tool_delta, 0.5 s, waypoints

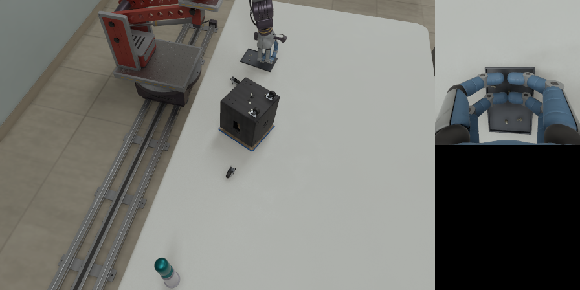R 231 979 1087, 23 97 -3, -43 7 -90, 5, tips 19 -13 130, 18 8 129, -18 8 129, -18 -8 129. Base. Camera 1001, 0 84 54, 100 0 0

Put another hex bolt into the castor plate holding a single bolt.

R499501503500500500502t500501501i500504502m500504502r500496502 B500500500
